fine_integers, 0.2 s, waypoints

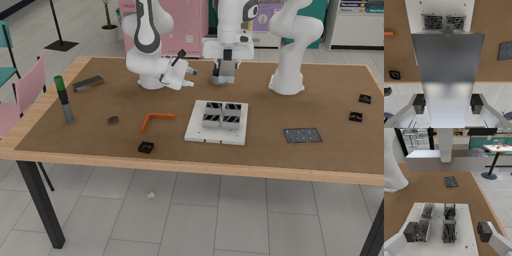R 452 -84 252, 1 97 -25, 100 -1 0, 80. L 449 60 312, 1 0 -100, 0 100 0, 59. Camera 1746 107 939, -80 -12 -59, -13 99 -3
45178,-8395,25154,-14028,-13883,-10791,8000,44925,5998,31216,73,31345,-68,5938

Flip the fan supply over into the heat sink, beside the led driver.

44884,-9965,25654,-14095,-13860,-10722,8000,45336,5837,30777,-823,31331,-70,4942
